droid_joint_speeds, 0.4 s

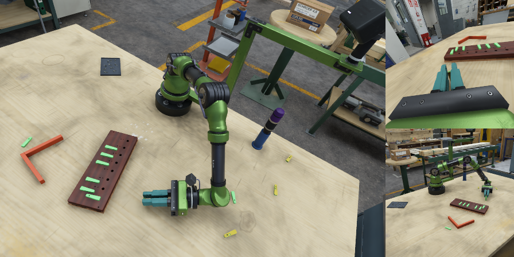R joints -52 67 -1 77 -109 113 -72, 441 213 810, 57 -81 -13, -82 -58 0, 12. Camera 654 378 1460, -62 -24 -74, -53 83 18

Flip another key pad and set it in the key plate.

[-0.08, 0.05, -0.01, -0.08, 0.03, 0.07, -0.05, 0.90]
